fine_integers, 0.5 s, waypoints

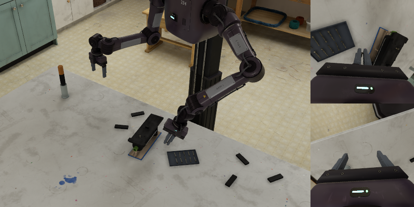R 404 -379 152, 1 -1 -100, -12 99 -1, 90. L 420 273 82, 29 -27 -92, 56 -73 39, 6. Base. Camera 1302 1258 1332, -50 -62 -61, -78 62 1
40382,-37878,15210,-1952,31295,-117,9019,42005,27342,8192,26177,9115,2616,597,0,0,0

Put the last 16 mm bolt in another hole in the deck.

40431,-37871,15202,-1948,31381,-141,9019,42633,21720,12192,24091,34,7309,348,-6,29,-3
